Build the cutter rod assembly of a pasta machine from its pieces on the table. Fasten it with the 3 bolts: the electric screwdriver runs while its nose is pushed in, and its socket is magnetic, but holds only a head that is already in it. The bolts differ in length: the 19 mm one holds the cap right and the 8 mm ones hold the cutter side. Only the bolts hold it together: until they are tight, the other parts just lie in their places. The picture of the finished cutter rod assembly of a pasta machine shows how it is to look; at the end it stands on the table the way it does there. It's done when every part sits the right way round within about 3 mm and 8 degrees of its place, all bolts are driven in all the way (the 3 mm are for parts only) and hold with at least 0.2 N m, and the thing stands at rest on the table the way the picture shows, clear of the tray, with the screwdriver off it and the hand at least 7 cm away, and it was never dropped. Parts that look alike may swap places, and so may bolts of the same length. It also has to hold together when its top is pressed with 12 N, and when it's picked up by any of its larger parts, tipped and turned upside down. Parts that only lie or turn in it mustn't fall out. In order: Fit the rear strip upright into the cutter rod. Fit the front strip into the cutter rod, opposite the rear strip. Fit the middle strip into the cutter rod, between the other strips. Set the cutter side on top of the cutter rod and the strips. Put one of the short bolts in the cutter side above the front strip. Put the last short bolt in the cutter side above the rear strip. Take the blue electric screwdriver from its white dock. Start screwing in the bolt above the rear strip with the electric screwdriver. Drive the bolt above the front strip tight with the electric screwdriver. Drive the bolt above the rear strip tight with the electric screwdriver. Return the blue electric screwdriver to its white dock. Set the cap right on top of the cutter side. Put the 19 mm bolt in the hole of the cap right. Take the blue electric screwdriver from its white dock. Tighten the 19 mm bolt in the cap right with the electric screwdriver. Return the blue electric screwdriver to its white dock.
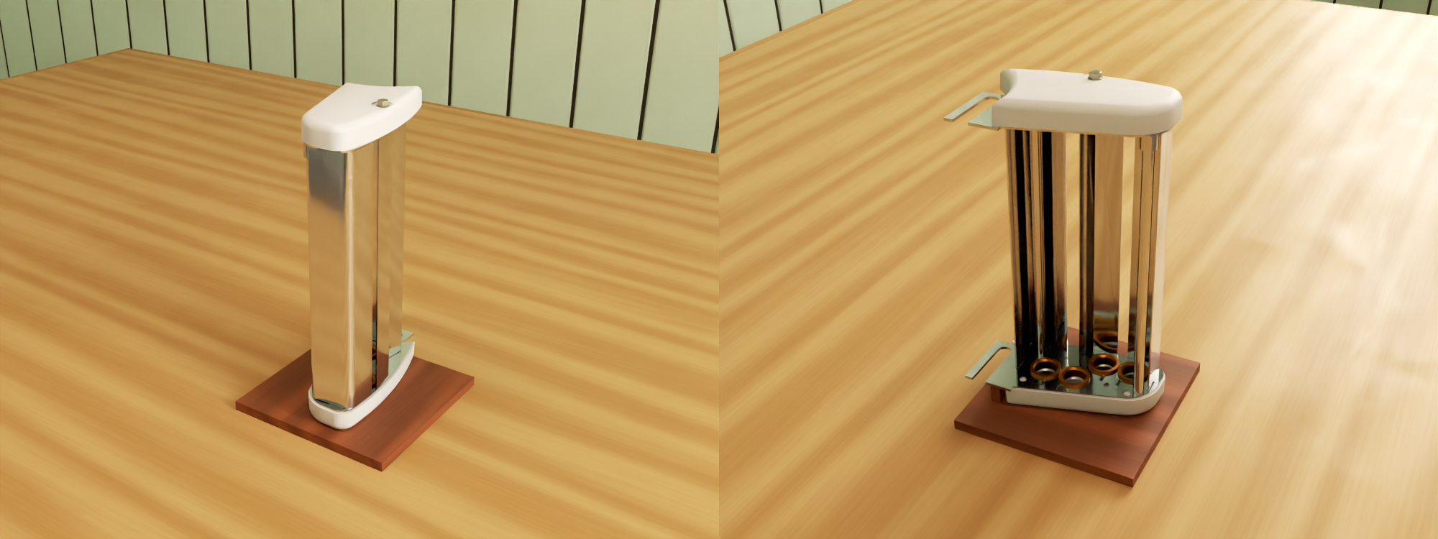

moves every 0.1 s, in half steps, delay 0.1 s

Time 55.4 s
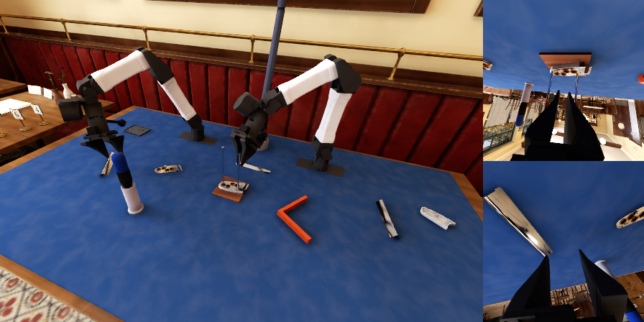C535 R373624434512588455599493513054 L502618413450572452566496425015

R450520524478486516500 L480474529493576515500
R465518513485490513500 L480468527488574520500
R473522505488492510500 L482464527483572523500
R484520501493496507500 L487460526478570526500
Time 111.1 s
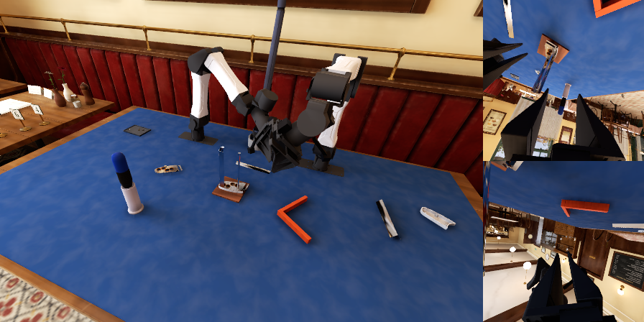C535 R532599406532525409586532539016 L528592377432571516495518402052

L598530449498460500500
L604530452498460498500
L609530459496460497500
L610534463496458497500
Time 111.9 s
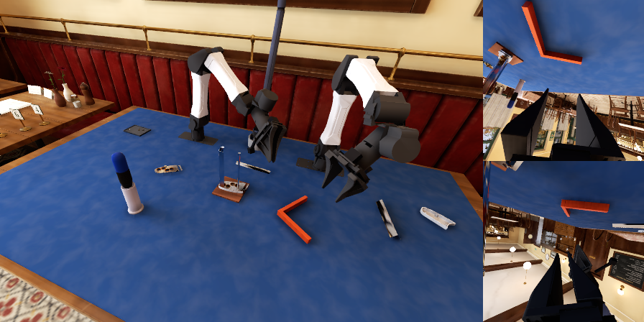C535 R532599406532525409586532539016 L567604362436573477546513412052

L616540501497456495500
L615540507497456495500
L613542515497456495500
L612544521497456495500
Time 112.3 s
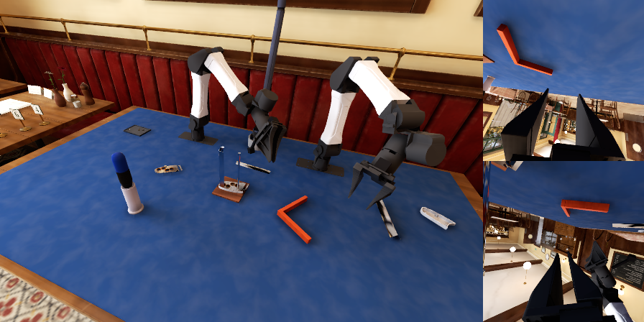C535 R532599406532525409586532539016 L589612362447574459569510428052

L610548531497454493500
L607550536497454493500
L597550543499454494500
L589550545499454496500
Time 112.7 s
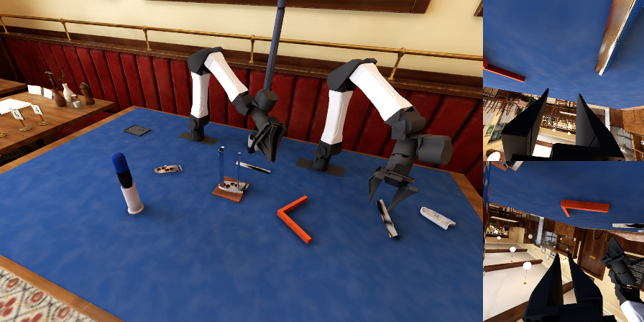C535 R532599406532525409586532539016 L609621368464575444587506451052

L574546540499460496500
L556540528499470496500
L538534516500480498500
L525534507500484498500
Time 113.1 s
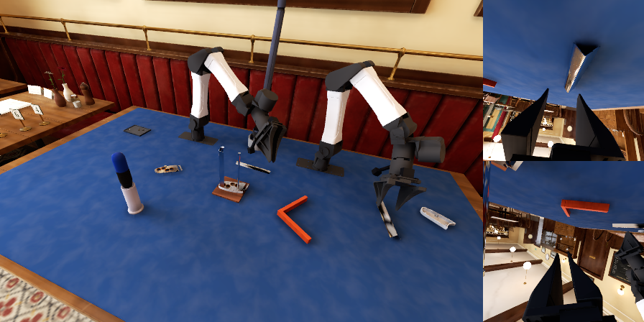C535 R532599406532525409586532539016 L621629374479575437596503472052

L514526503
hold
hold
hold
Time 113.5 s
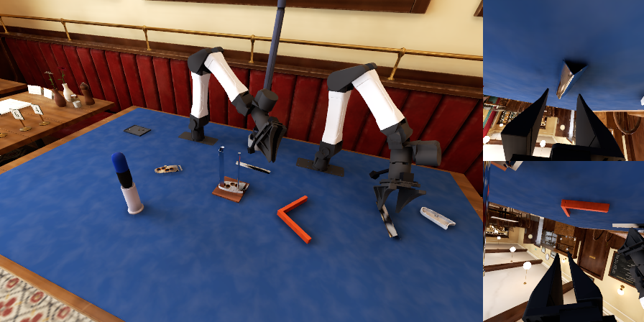C535 R532599406532525409586532539016 L623633375483575437597503477052

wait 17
L501506494
L499514484
L499518475
L498520471
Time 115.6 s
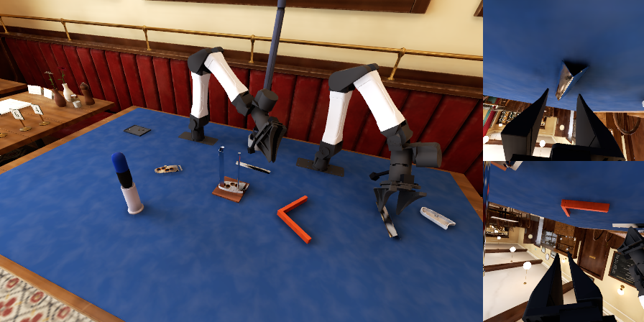C535 R532599406532525409586532539016 L623635372483575437597503477052

L499516475
L501510484
hold
hold
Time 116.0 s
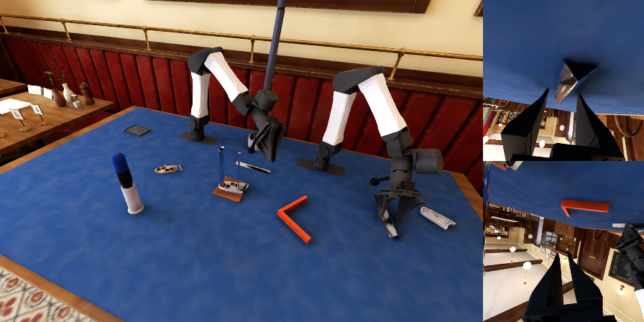C535 R532599406532525409586532539016 L623637369483576437597503477052

hold
L502500498500498498500
L501506506504498499500
L499514516510496502500
L497520526516496503500
L495524536520496504500
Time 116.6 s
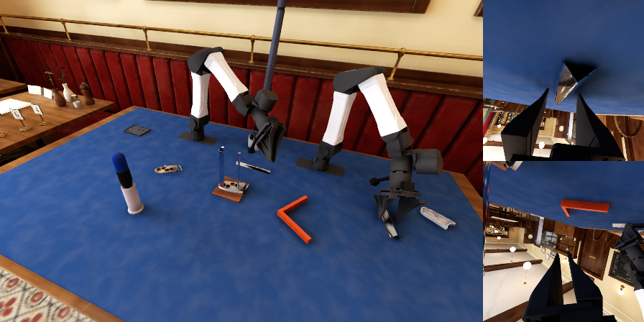C535 R532599406532525409586532539016 L623637370483576438597503478051

L492526537520496504500
hold
hold
hold
hold
hold
L493524535
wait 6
L493524535520496504496
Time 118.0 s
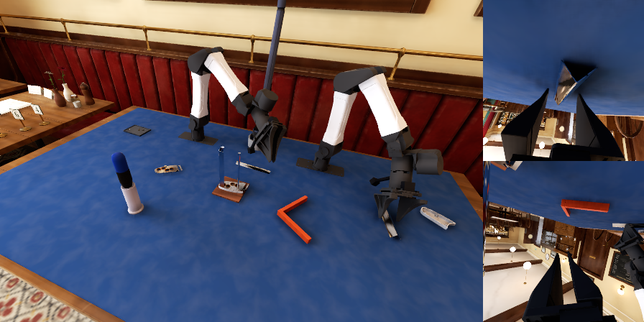C535 R532599406532525409586532539016 L623637370483577438597503478051

hold
L488524536520496504496
L488524536
L490524537520494504496
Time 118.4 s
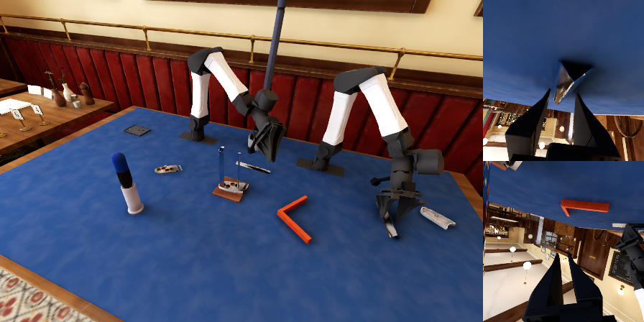C535 R532599406532525409586532539016 L623637370483577438597503477045

hold
L490524537520494504496
hold
L490524537520496504496
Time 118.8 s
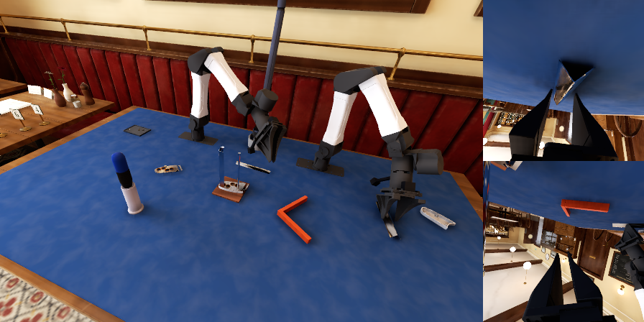C535 R532599406532525409586532539016 L623637370484577438597503477039

hold
L490524537520496504496
hold
L490524537520496504496
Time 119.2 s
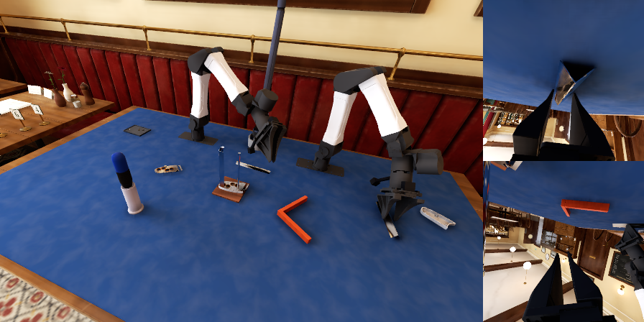C535 R532599406532525409586532539016 L623637370484577438597503478034

hold
L490524537520496504496
hold
L490524537520496504496
L490524537520496504505
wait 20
R507496497497502495500 L492520531516496503500
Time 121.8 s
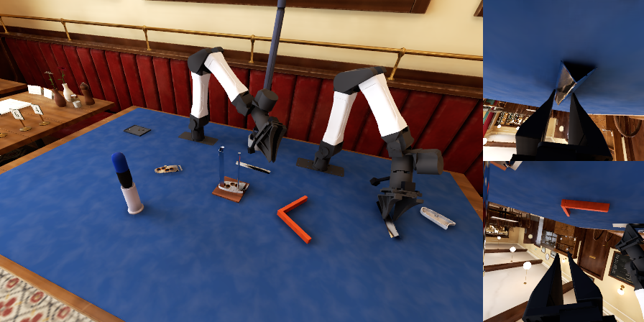C535 R532599406532525409586532539016 L623637370484577438597503478029

R524492495494508489500 L497506514508498502500
R544486493490514478500 L500494500500500502500
R571478492487520463500 L500488498
R587476495485524452500 L498484500
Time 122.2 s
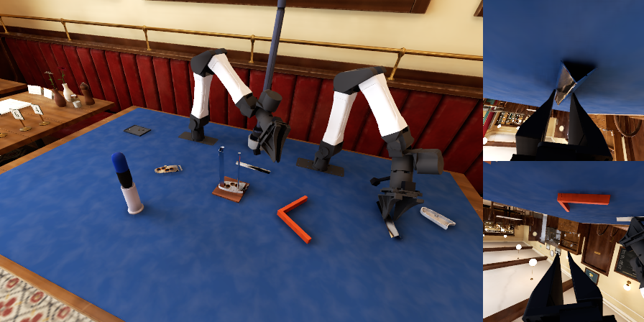C535 R539597404528517406592523532016 L623636369483576437597503477029

R597482504487528444500 L498480502
R596492510487528442500 L498474502
R587502506489524443500 L498462500498500500500
R569508500492520451500 L495450497498500502500
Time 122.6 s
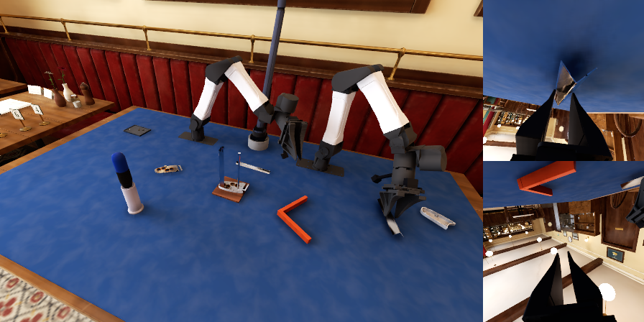C535 R557595405515501401599491515016 L623632369483576437597503477029

R544508487495514466500 L483442492499498504500
R524504481498508481500 L469442490502498509500
R511502484 L448458485511498517500
L430478482518496522500
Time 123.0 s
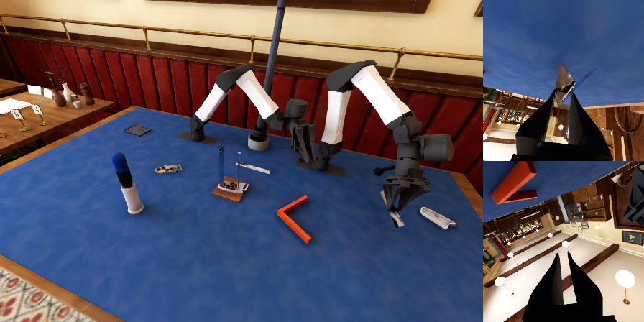C535 R563596402509496400597477510016 L618622368479576439597509478029

R500502498500502498500 L420494481523496525500
L415500485527494526500
L412502492529492526500
L412502500534488525500
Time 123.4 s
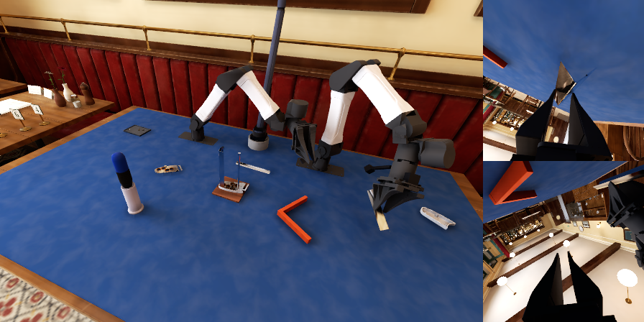C535 R563596402508496400597476509016 L602621365468581451595528484029

L414500509538484524500
L420496514541480521500
L425490519543476519500
L430488522544474515500
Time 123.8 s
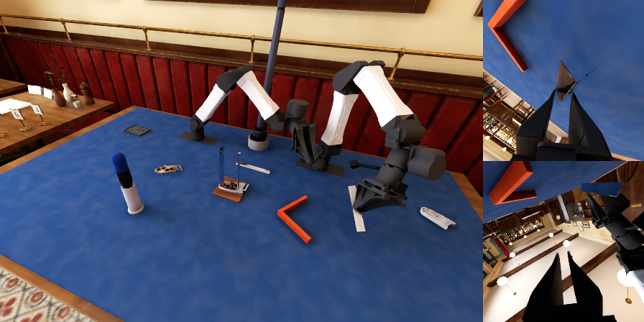C535 R563596402508496400597476509016 L587621367460586468590543504029

L434488525544474513500
L435486527543474511500
L439484530543472507500
L441482531544472503500
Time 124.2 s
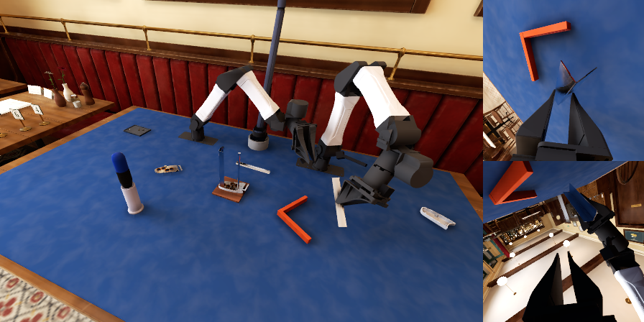C535 R563596402508496400597476509016 L575618372458589485584545531029

L445480531545472501500
L449478530543472499500
L456480528540474496500
L462484525534476495500
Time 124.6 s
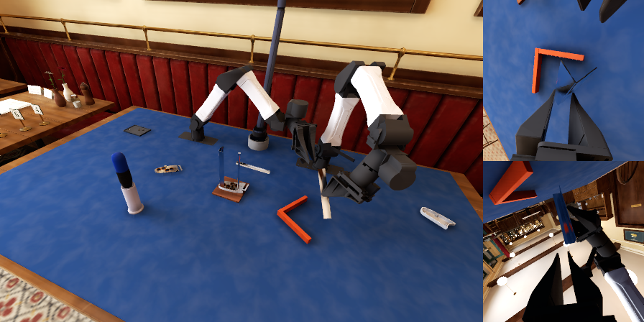C535 R563596402508496400597476509016 L565614378459591503577533555029

L471488521526482495500
L481492514519486496500
L490496508
hold
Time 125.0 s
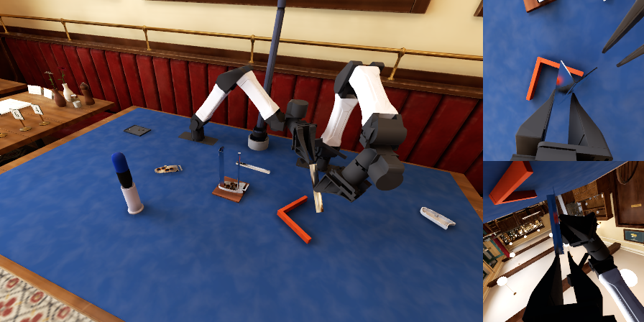C535 R563596402508496400597476509016 L561613381461591511572523566029

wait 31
R498504498
R498508489498498500500
R498512481
R501510474
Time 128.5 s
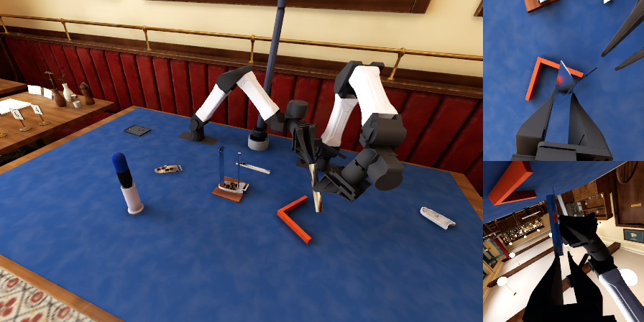C535 R563597401509496401597476510016 L561613381461591511572523566029

R504506470500498502500
R504500470
R504502472
R504502482
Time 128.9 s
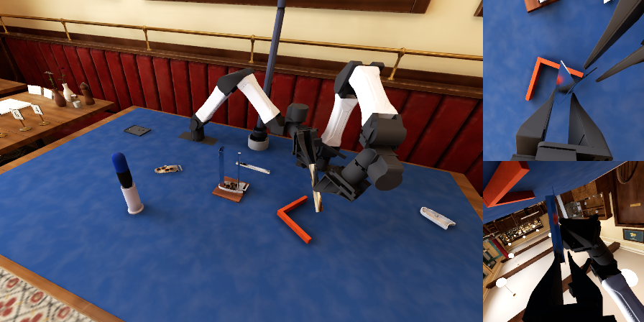C535 R563597395510495401596476511016 L561613381461591511572523566029

hold
R501502496
hold
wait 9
R502506500500500502485
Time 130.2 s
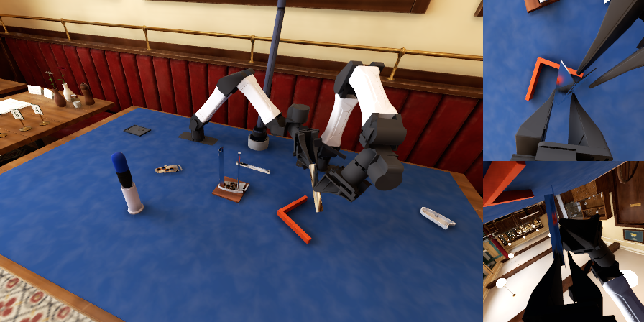C535 R563596394510495401596476511016 L561613381461591511572523566029

hold
R500502498
hold
hold
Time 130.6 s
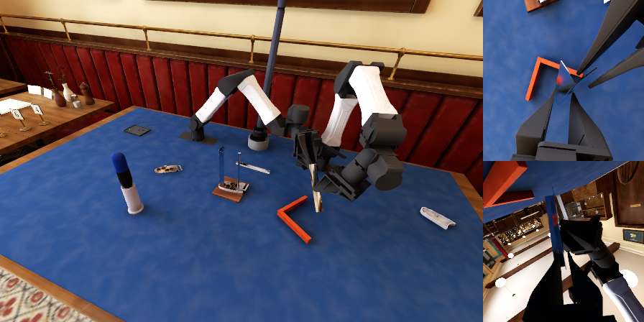C535 R563597394510495401597476511000 L561613380461591511571523566029

hold
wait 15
L500500500502500498514
L500500500502500498513
hold
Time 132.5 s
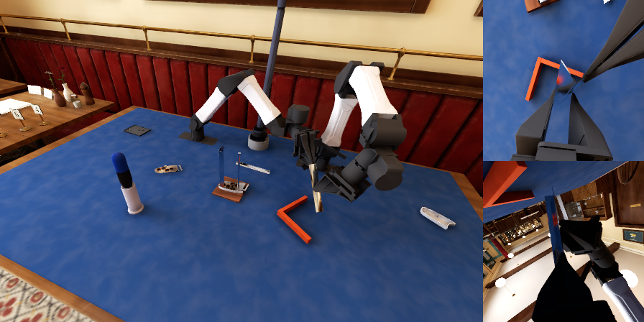C535 R563597394510495401597476511000 L561613380461591511572522566042

L502500502
hold
L502500500500498500500
hold
L500500502
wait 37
R496500501502498498500 L505486497500500500500
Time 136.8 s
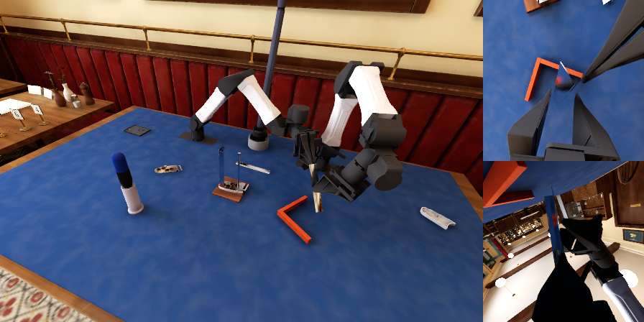C535 R563597394510495401597476511000 L561613381461591511571522566042

R487496503507498495500 L515464495498504500500
R476488505514496491500 L503450476489516506500
R464474507523496486500 L471452451479534514500
R449468512532498482500 L433468437475548523500
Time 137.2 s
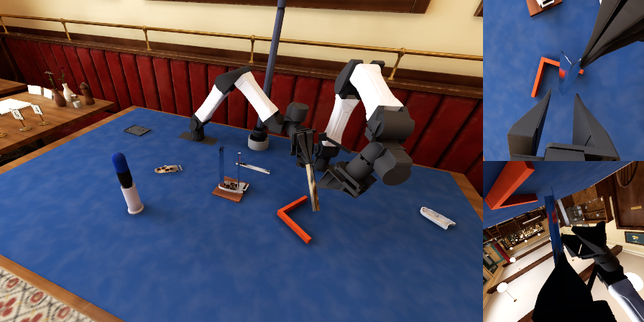C535 R559596395511503401595472510000 L561605376459591509576529558042

R432464521539500477500 L399490444479552534500
R418468530543506478500 L383508464487550542500
R407470536545512479500 L375516480494548548500
R395476535544520485500 L375520495498546549496
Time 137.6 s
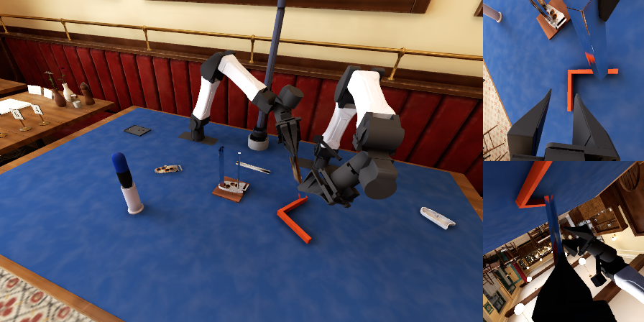C535 R545590400510528405591458497000 L541605368441579517580553528042

R388480530542528492500 L377522503500544549500
R388488508536532512500 L379526512502540549496
R395498474529532537500 L382530519504538552496
R405508456520528553500 L386532528506536550496
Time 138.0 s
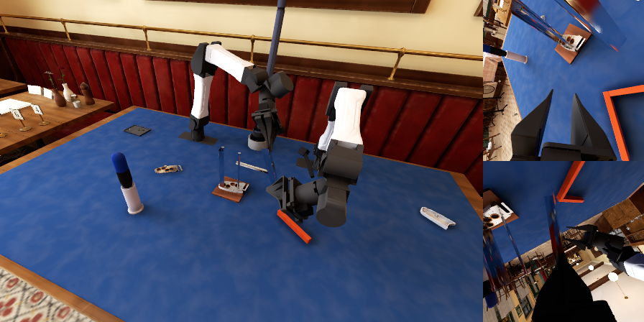C535 R525589402491551414590468471000 L519609370426558536564576509034

R414520460513522554500 L389532534506534550496
R431520480508514542500 L403530535505528546496
R453514501 L425526529504520538496
R470508516499504506500 L447520522505514527496
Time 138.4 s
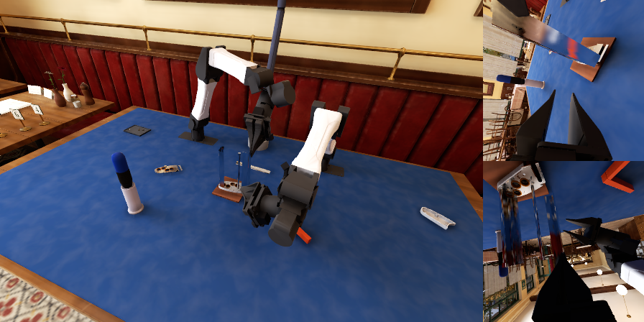C535 R513592397468551420592494460000 L501615377422534552542591503026

R477506524 L462514517504508519496
R482502519 L475510511501506513496
R490498510 L487506505501502506496
L496502501499500504496
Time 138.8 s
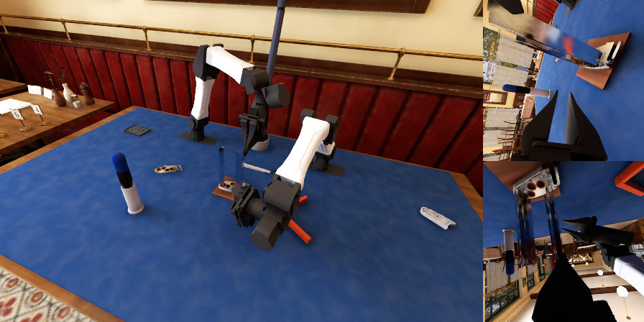C535 R509594401468552421591495460000 L496617379421527556534594503018

L498502500500500502497
hold
hold
hold
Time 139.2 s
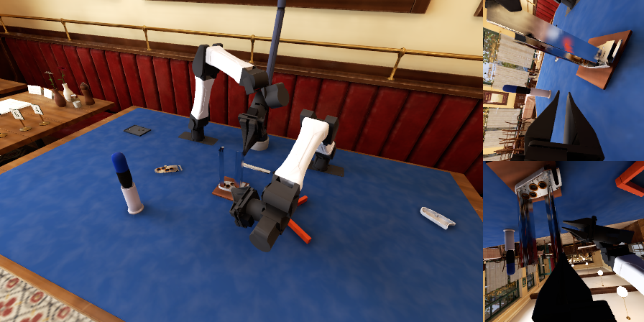C535 R509594402468552421591495460000 L496617379421526556533594502015

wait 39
R500498498496500499500
R497506504
R494510507496500499500
R495506505
hold
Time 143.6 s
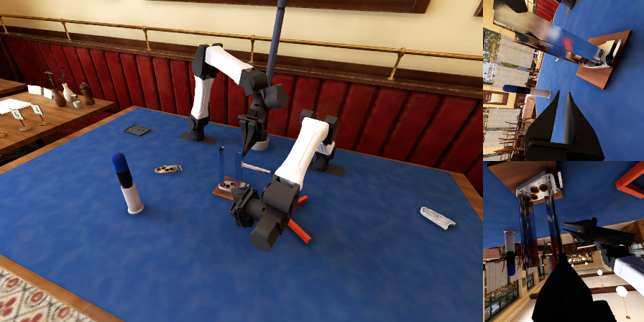C535 R509596403469552420592495460000 L496617379421526556533594502015

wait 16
R500496498
hold
R499498496
R499500496
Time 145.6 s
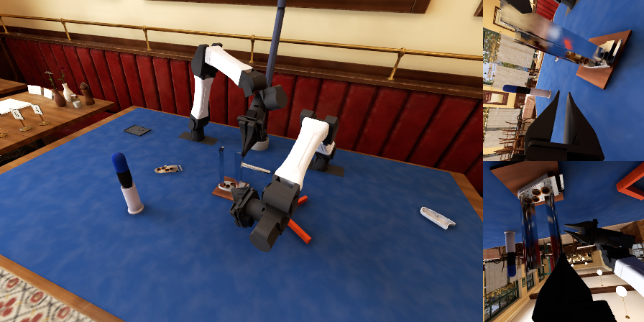C535 R508596403469552420592495460000 L496617379421526556533594502015

hold
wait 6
R500500498
hold
hold
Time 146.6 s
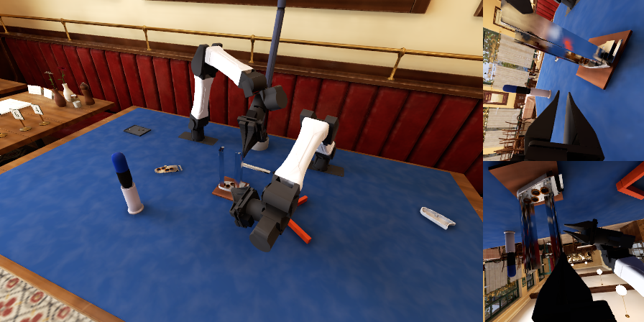C535 R508597403468551420592494460000 L496617379421526556533594502015

R500498498
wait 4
L500498500
hold
hold
R500500500
R500502502500498498500
R500504502
hold
hold
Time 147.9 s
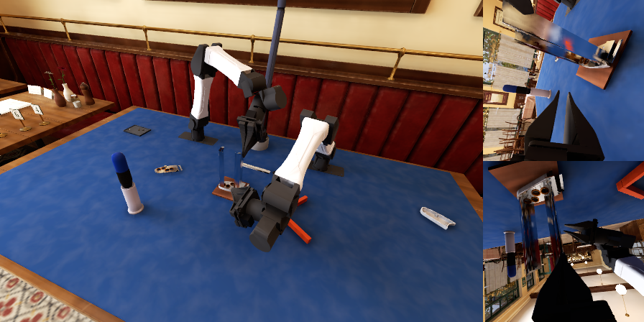C535 R508597403469551420592494460000 L496617379421526556533594502015

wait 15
R502504502502498498514
R502504502502498498510
hold
hold
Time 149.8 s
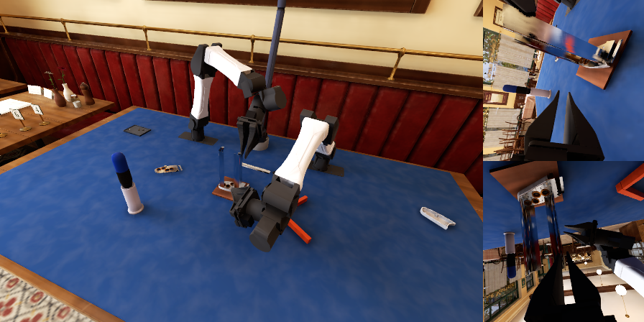C535 R508597403469551420592494461010 L496617379421526556533594502015

hold
hold
hold
hold
hold
hold
hold
hold
hold
hold
hold
hold
hold
hold
hold
hold
hold
hold
hold
hold
hold
hold
hold
hold
hold
hold
hold
R500500500500500500500
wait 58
R502498502 L504498501500500502528
R504490509 L519490498487498501500
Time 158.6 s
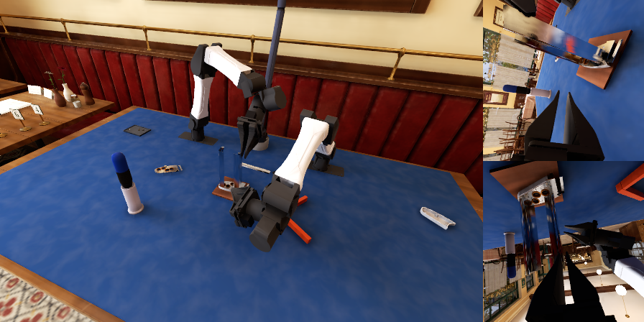C535 R508597403469551420592494461010 L496617379421526556533594502016

R506480520 L539480500473498503500
R508474528 L563472509452498504500
R507474534504496503500 L578472526440502506500
R499482543517482506500 L578480549429508506500
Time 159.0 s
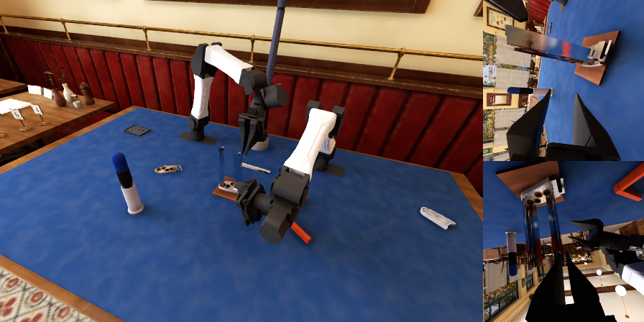C535 R510595407470552420592494461010 L504613380420535548531594484043

R490492549532466511500 L568490565428516503500
R485498552542450513500 L557504579431522500500
R481500551544440513505 L545518589433530498500
R482496549539434510500 L531528598437536499500
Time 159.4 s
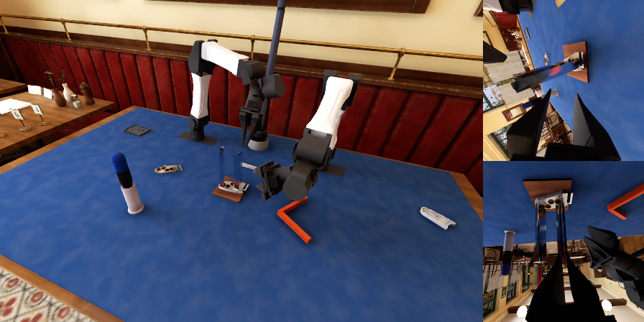C535 R509593415484565426599506484010 L516612392423552537524577441043

R484492548533430509500 L520534600438542502500
R486488546525428505500 L512536602442546502500
R487484544520426504500 L508536602444550503500
R485484544514424501500 L509538596446552503500
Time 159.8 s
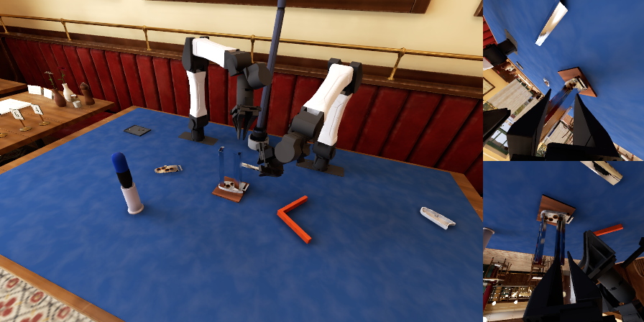C535 R507591423512578439595509529015 L519618411432564534502549413043

R485486542510422500500 L510542590448552506500
R484490540504422499500 L510544582451548508500
R481492535496424497500 L508542571457542510500
R479494534491424494500 L503536554468532508500
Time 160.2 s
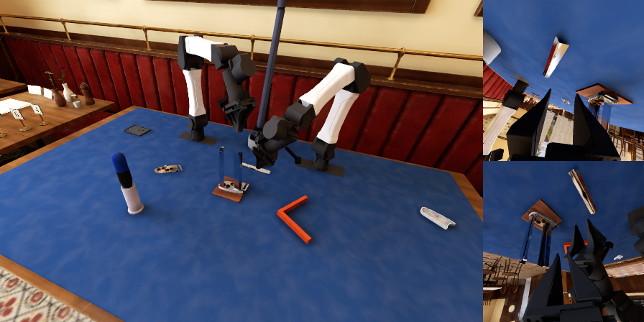C535 R504588430539580454570506571015 L521625428440572533471519406043

R481494533487424491500 L497530536476522505500
R483494531482426488500 L493528525485514503500
R483496531476428487500 L490526520491508502500
R485496532471430484500 L493518513
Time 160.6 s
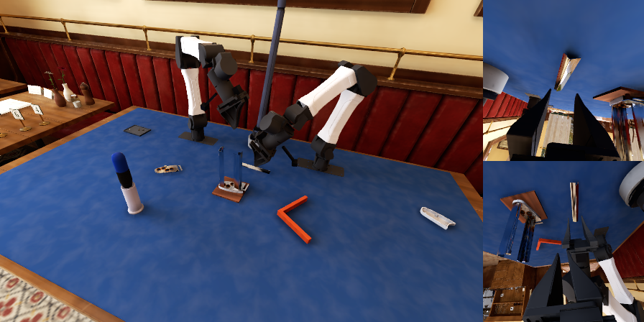C535 R501586435562573471531512594015 L520631435442575532458506410043

R487494532468434479500
R489494532462438476500 L498504500
R489494534459442473500
R491492533455448470500
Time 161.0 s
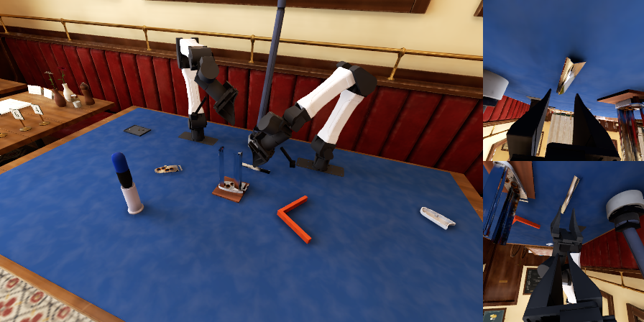C535 R499585440580558485494533594015 L520633436442575532457505410043

R494488531452454468500
R494486529450460465500
R492486527454470468500
R494488521464478476500
